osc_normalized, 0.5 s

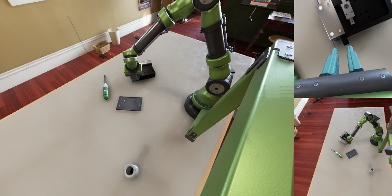R 410 110 74, 26 -29 -92, -73 -68 1, 24. Camera 28 444 537, 38 -45 -81, -76 -65 0

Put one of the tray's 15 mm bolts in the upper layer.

[-0.281, 0.291, -0.073, -0.424, -0.369, -0.050, 0.49]
